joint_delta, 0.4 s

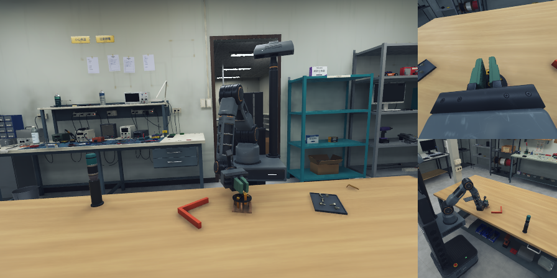R joints 20 40 126 132 73 9, 553 -40 84, 90 43 -12, 43 -90 2, 11. Torso joints 405. Base. Camera 1251 -54 369, -98 -14 -15, -14 99 -4

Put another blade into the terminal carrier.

R500519494502509490497
